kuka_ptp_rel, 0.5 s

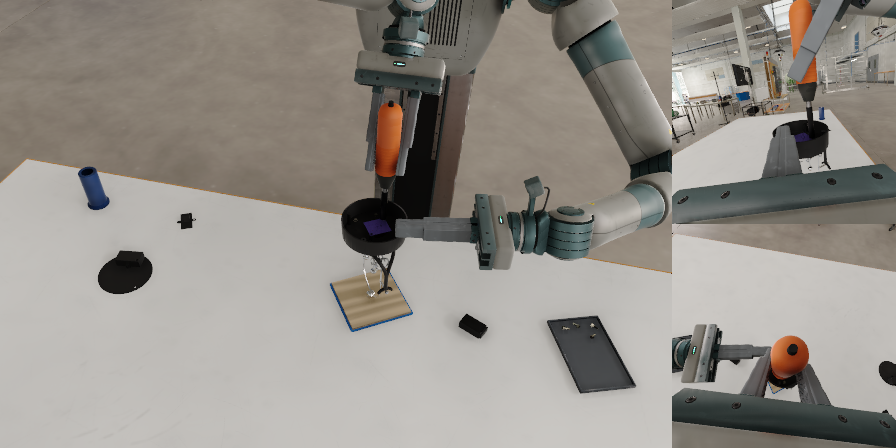R joints 111 14 -97 124 -107 89 -70, 555 11 1073, 57 0 -82, 0 -100 0, 36. L joints 32 41 -40 106 -56 41 -68, 587 51 978, 17 -98 -3, -98 -17 0, 0. Torso joints 688. Base. Camera 1274 125 1626, -71 -19 -68, -26 97 -1

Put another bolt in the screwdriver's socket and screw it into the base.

R: PTP_REL {A1 -0.04, A2 0.10, A3 -0.04, A4 0.05, A5 -0.07, A6 -0.03, A7 -0.03}
R: GRIP(26.5)
L: GRIP(0.4)
